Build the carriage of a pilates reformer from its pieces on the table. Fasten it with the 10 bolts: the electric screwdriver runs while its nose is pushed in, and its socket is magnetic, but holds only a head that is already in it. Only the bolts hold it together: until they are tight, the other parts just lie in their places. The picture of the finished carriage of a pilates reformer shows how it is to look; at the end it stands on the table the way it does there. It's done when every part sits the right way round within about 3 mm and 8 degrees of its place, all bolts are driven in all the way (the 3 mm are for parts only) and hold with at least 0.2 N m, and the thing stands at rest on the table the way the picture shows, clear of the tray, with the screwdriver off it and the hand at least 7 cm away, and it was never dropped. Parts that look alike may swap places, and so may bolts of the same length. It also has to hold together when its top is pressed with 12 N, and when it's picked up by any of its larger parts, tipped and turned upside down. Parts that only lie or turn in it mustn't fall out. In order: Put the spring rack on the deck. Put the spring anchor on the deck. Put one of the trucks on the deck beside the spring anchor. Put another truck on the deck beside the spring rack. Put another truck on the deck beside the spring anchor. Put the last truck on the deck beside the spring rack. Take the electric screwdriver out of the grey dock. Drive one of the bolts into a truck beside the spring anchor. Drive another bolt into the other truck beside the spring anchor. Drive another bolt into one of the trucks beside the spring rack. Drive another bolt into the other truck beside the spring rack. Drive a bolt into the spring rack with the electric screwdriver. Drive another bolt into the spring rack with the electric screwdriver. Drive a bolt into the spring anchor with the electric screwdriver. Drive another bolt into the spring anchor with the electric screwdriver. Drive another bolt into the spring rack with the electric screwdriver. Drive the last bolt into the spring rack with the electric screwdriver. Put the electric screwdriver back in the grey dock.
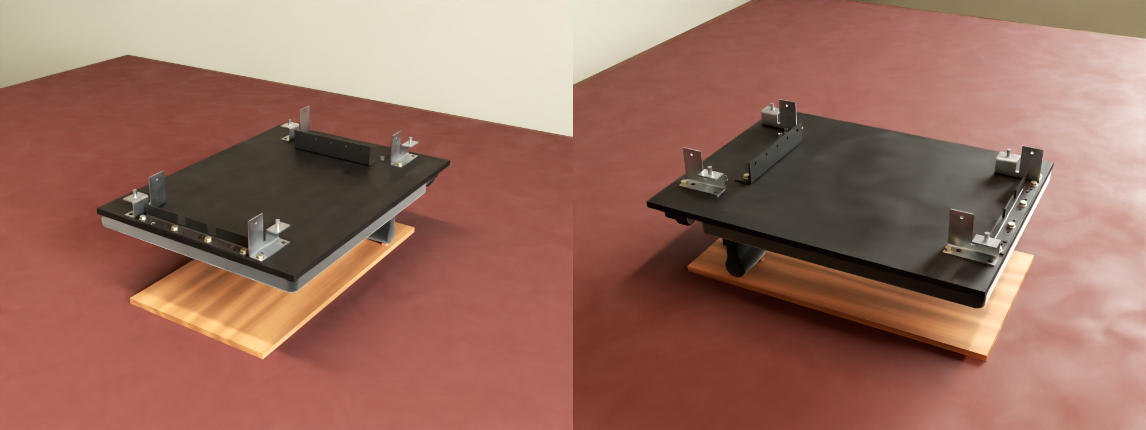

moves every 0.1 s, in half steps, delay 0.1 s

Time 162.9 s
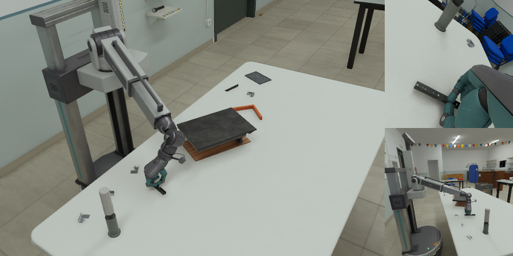C534 R446768541500600499415499448000t517540603i520552602m506533576r492529569l483531561e455711579

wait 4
R500500500
hold
hold
hold
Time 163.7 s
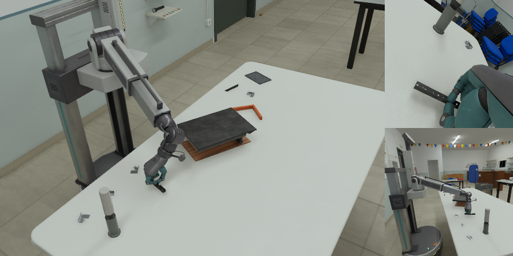C534 R446766541500600500415499448000t517540603i520552602m506533576r492529569l483531561e455708579

hold
hold
hold
hold
hold
hold
hold
hold
hold
Rt501503499
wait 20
Rt501503498
hold
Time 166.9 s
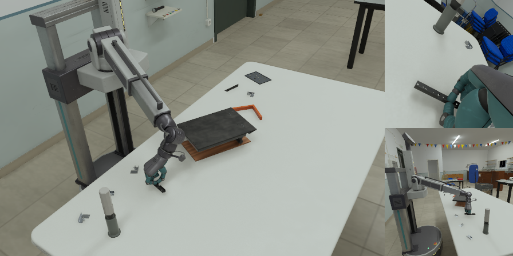C534 R446766541500600500415499448000t518540604i520553602m506533576r492529569l483531561e455708579

hold
R506494506
R511486515500502500500
R517474529500504500500
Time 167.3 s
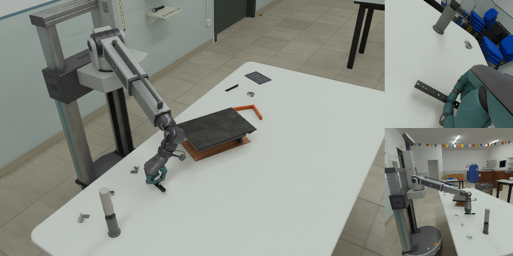C534 R447765542500600499414499448000t518540603i520553602m506533576r492529569l483531561e456708580

R525466543502506499500
R534458559501508497500
R540454569501508497500
R544452576502510496500
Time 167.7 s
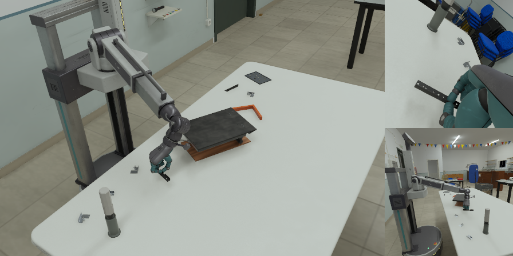C534 R452757552501600499412500452000t518540603i520553602m506533576r492529569l483531561e460702587

R545454578502512496500
R546458580502512496500
R547462581503510498500
R547466581503510498500
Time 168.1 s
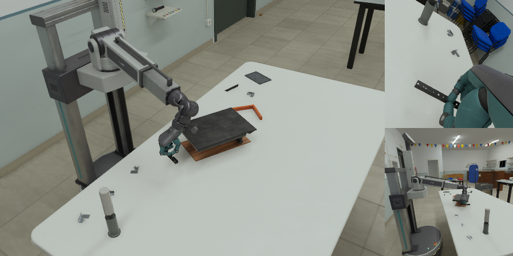C534 R462747569503600500409503459000t518540603i520553602m506533576r492529569l483531561e467693600

R548470583502512496500
R549474585502512496500
R549478585502512496500
R547486577503510498500
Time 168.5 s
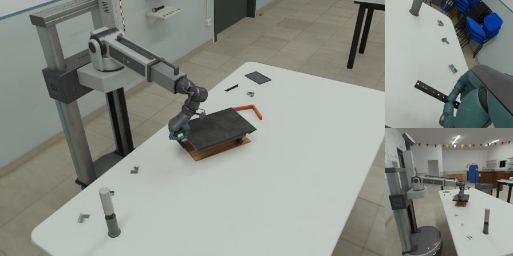C534 R472741587505600500406505467000t518540603i520553602m506533576r492529569l483531561e475686614

R541490567503508498500
R531496549503508498500
R522500534
R513502518502502499500
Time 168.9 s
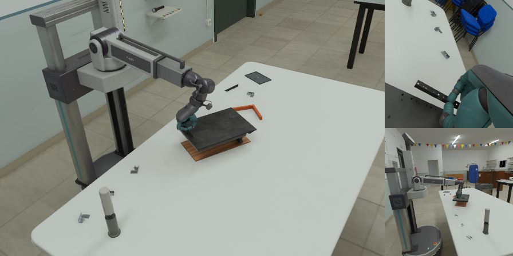C534 R480739600507600501404507473000t518540603i520553602m506533576r492529569l483531561e482684625

Rt500502499
hold
hold
hold
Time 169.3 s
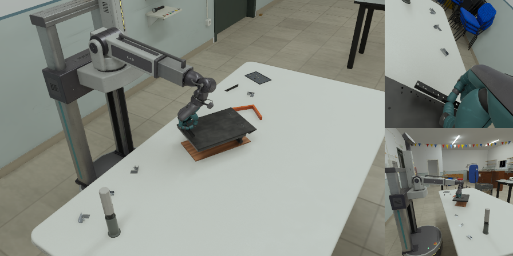C534 R481739602507600501404507473000t518540603i520553602m506533576r492529569l483531561e483684627

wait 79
R502502499
R502510499
R502518499500498500500
R502522499
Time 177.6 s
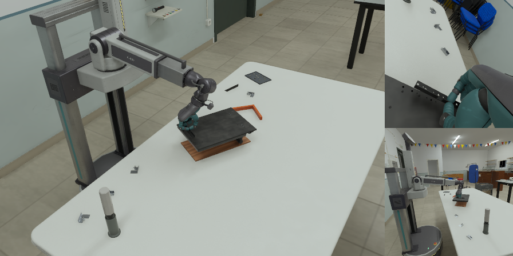C534 R481741602507600501404507473000t518540603i520553602m506533576r492529569l483531561e483685626

R500526500500498500500
R500522500500498500500
R501514497
R501508497
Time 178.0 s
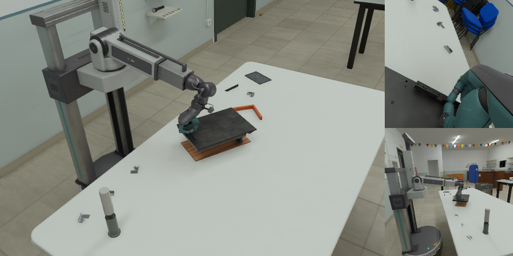C534 R481745602507600501404507471000t518540603i520553602m506533576r492529569l483531561e483689627

hold
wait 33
Rt501503498
hold
hold
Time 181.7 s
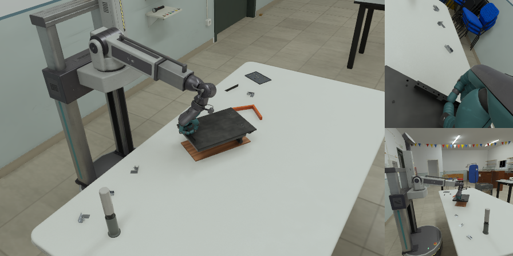C534 R481746602507600501404507471000t518540603i520553602m506533576r492529569l483531561e483690627

hold
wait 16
Rt500502499
hold
hold
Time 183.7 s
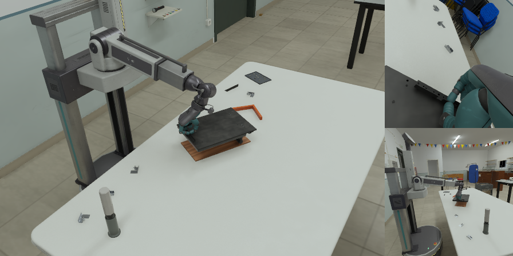C534 R481746602507600501404507471000t518540603i520553602m506533576r492529569l483531561e483690627

hold
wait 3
R500502500498496501500
R500506500
R500506500
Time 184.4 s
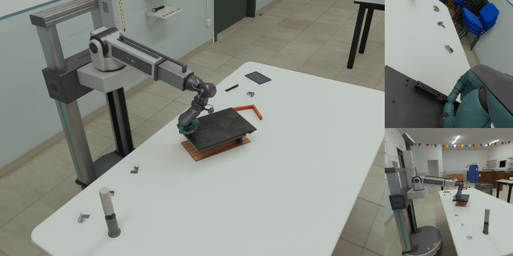C534 R481746602507600501405507470000t518540603i520553602m506533576r492529569l483531561e483690627

R500506500
hold
hold
R501500497
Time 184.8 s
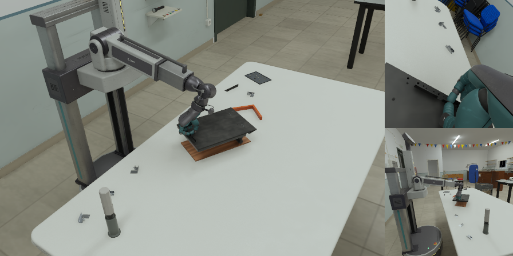C534 R481747602506600501405506470000t518540603i520552602m506533576r492529569l483531561e483691628

hold
hold
hold
hold
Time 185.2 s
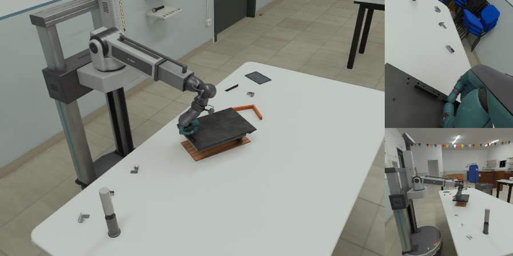C534 R481747602507600501405506470000t518540603i520552602m506533576r492529569l483531561e483691628

hold
hold
hold
hold
hold
hold
hold
hold
hold
hold
hold
hold
hold
hold
hold
hold
hold
hold
hold
hold
hold
hold
hold
hold
hold
hold
hold
hold
hold
hold
hold
hold
hold
Rt501503498
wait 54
Rt500502499
Rt500501500i500499500r500500499
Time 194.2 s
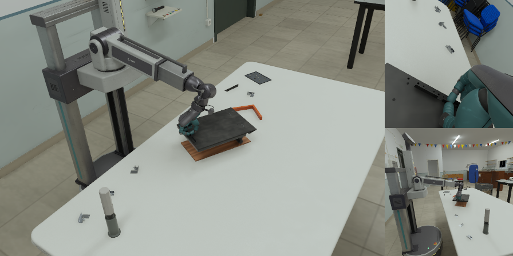C534 R481747602507600501405506470000t518540603i520552602m506533576r492529569l483531561e483691628

Rt500499500i500501500r500500501
Rr499500500
Rt500499500i500501500r500500499
Rt500499500i499501500r500500499
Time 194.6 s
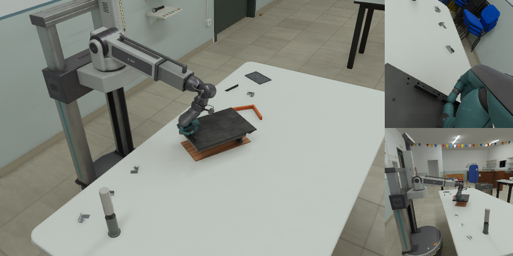C534 R481747602507600501405506470000t518539603i520553602m506533576r492529570l483531561e483691628

Rt500496500i499503501
Rt500492500i498509502m500501503r500500502l500500502
Rt500490501i498515503m500500506r500501503
Rt499490502i497519503m500501506l499500502
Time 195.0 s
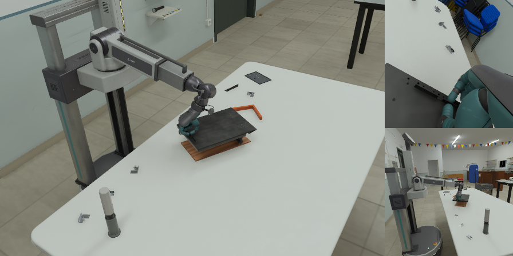C534 R481747602507600501405506470000t518535603i519556602m506533576r492529570l483531562e483691628

Ri498517503m500501506r499501503l499500502
Rt500498500i498511502m500501503r499501505l499502507
Rt500501499i500498500m500501503r499501505
Ri500494500m500502503l500501506
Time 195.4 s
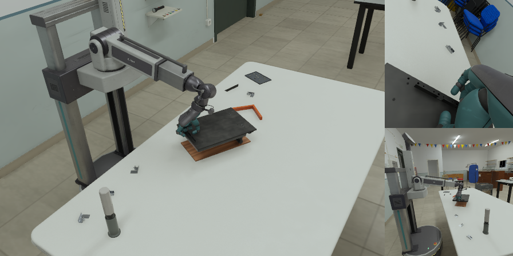C534 R481747602506600501405506470014t517526605i517575606m507534583r491531574l482531565e483691628

Rl500501502
Ri500497500l500500501
Rl500500501
Rm500500501
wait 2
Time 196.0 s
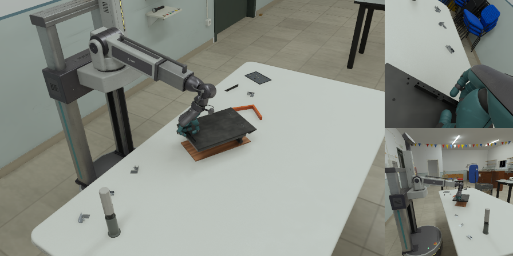C534 R481747602507600501405506470010t517527604i517569606m507536587r491531578l482532570e483691628

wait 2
R499494498
R499484498
R499474498
R497468499
R497468499
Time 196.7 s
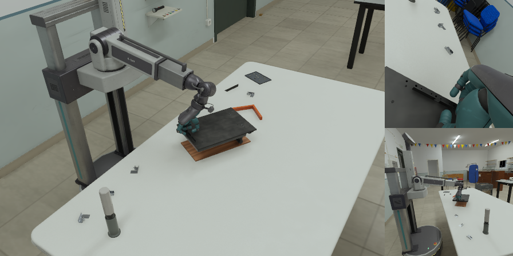C534 R481744602507600501405506470010t517527604i517569606m507536587r491531578l482532570e483688628

R499474498
R499486498
hold
R502500499
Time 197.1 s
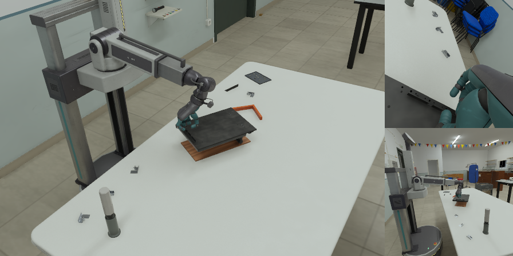C534 R480739602507600501405506470010t517527604i517569606m507536587r491531578l482532570e482684628

hold
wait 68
R502502499
R509508499
R515514498
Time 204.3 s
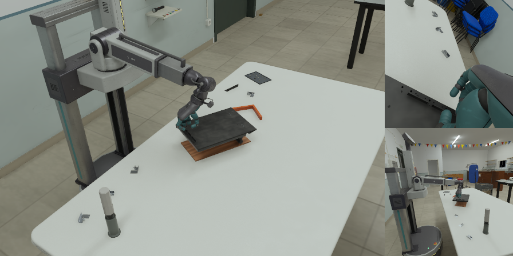C534 R481739602507600501405506470010t517527604i517569606m507536587r491531578l482532570e482684628

R517522497
R514526496
R508522498
R502514499
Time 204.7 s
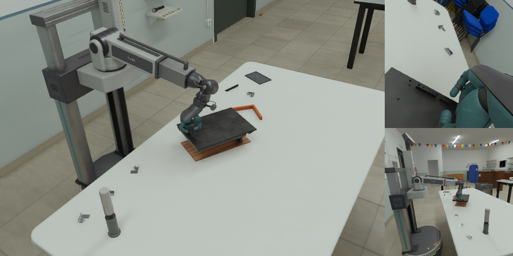C534 R484743602506600501405506470010t517527604i517569606m507536587r491531578l482532570e486687627

hold
R499502498
hold
hold
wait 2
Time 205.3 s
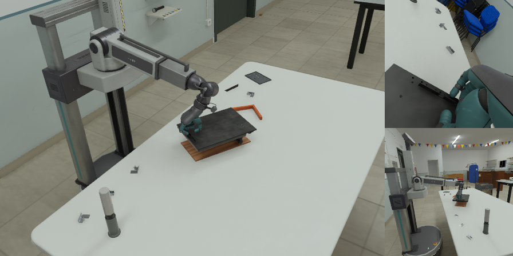C534 R484745602507600501405506470010t517527604i517569606m507536587r491531578l482532570e486689627

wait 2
R502502499
R502506499
R502510499
R499512498
R499508498
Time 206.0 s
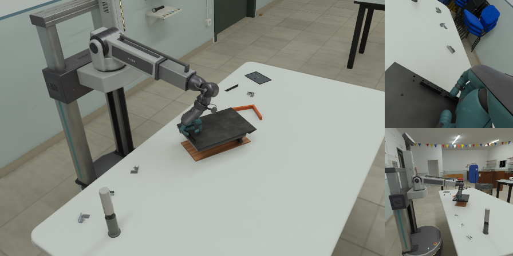C534 R484746602506600501405506470010t517527604i517569605m507536587r491531578l482532570e486690627

R502500499
R502498499
hold
hold
hold
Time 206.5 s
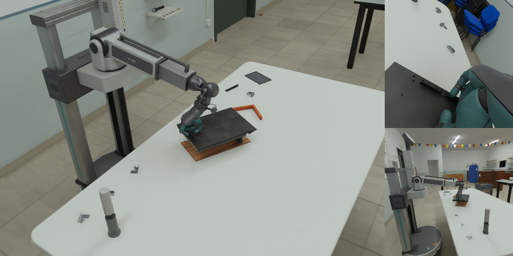C534 R484746602507600501405506470010t517527604i517569606m507536587r491531578l482532571e486690628

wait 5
R501496497
R499488498
R496478498
R489472497
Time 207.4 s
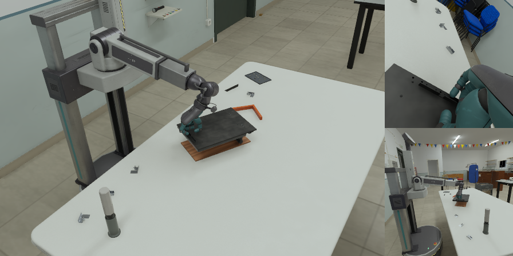C534 R484744602506600501405506470010t517527604i517569606m507536587r491531578l482532571e486689627

R485472497500498500500
R483480498
R488488500
hold
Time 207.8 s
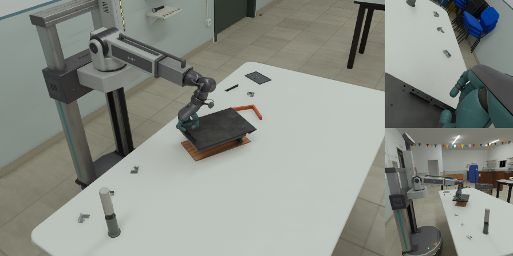C534 R481739602507600501405507469010t517527604i517569606m507536587r491531578l482532571e483684628

hold
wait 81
Rt501497504i500504505m499502504
Rt502488512i501515513m498514520
Rt501476517i504527514m498539534
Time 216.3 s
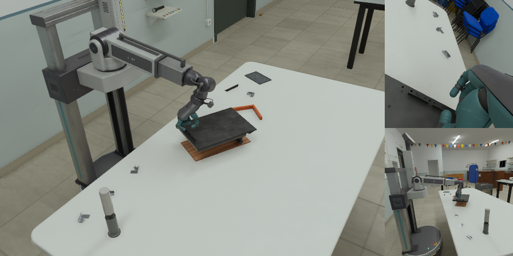C534 R481739602506600501405506469011t517527605i517569607m506536587r491531578l482532571e482684628

Rt498470514i504527509m500560531
Rt497474507i505520502
Ri504509499m502532503
Rt499493500i503504499m501516499
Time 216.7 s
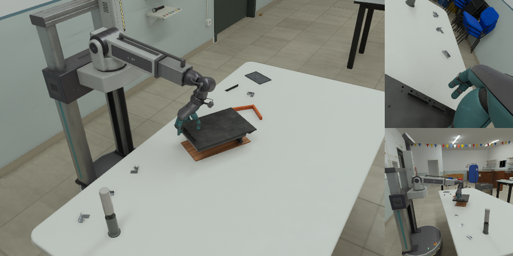C534 R481739602506600501405506469082t517497622i521599620m505589624r491531578l482532571e482684628

Rt499497499
Rt499499500
hold
hold
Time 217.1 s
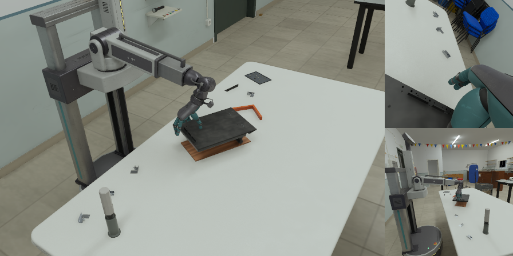C534 R481739602506600501405506469093t515490622i524603619m506605623r491531578l482532571e482684628

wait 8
R500500500t500502500i500499501m500498500
R503496510500496500500t500505500i500495501m500494500
R510492525500490500500t500508500i500492502m500491500
R516486544500484500500t500510499i500491502m500489500
R522482561501478502500t500510500i500494502m500489500
